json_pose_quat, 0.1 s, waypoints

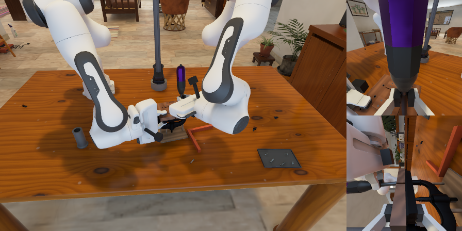R 470 16 133, -40 91 0, 0 0 -100, 34. L 434 94 205, -81 -57 -16, -57 82 -2, 11. Camera 1118 3 669, -78 6 -63, 7 100 1
{"right": {"position": [0.470, 0.016, 0.133], "rotation": [0.691, -0.692, -0.146, 0.146], "gripper": 0.034}, "left": {"position": [0.434, 0.094, 0.205], "rotation": [0.617, 0.223, -0.728, 0.200], "gripper": 0.011}}

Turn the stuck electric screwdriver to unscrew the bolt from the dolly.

{"right": {"position": [0.471, 0.016, 0.134], "rotation": [0.694, -0.691, -0.144, 0.145], "gripper": 0.000}, "left": {"position": [0.433, 0.093, 0.205], "rotation": [0.611, 0.253, -0.715, 0.226], "gripper": 0.000}}
